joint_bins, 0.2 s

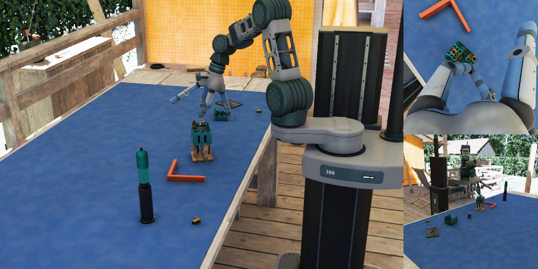R joints 80 56 17 111 -30 45 42, -77 -511 176, 21 -29 -93, -90 -44 -7, 5, tips 0 -12 157, 117 0 144, 0 12 157, -112 0 148. Torso joints 570. Base. Camera 1534 59 823, -86 -31 -40, -32 95 -3

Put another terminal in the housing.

128 131 131 134 127 119 122 0 128 128 128 128 128 128 128 128 128 128 128 128 128 128 128 128
